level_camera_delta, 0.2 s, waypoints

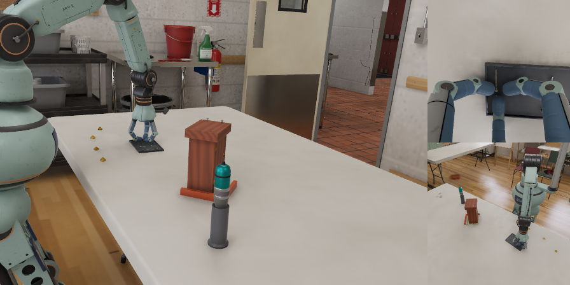R -248 487 1555, 0 100 5, -5 5 -100, 15, tips 0 -15 133, 13 8 133, -13 8 133. Base. Camera 494, 2 29 96, 100 -6 0

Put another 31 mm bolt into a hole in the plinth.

R504504492500485500501t500501500i500500500m500500499 B500500500
